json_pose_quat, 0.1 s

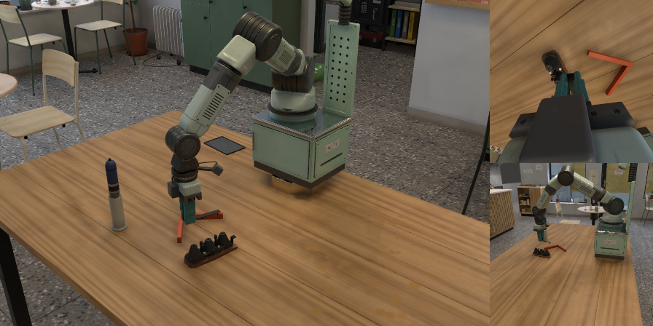R 517 28 110, 0 0 -100, -33 -95 0, 13. Camera 1294 986 883, -65 -62 -45, -69 73 -1
{"arm": {"position": [0.517, 0.028, 0.110], "rotation": [0.002, 0.986, -0.165, -0.001], "gripper": 0.013}}

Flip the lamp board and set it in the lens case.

{"arm": {"position": [0.533, 0.063, 0.096], "rotation": [-0.002, 0.994, -0.105, 0.001], "gripper": 0.012}}
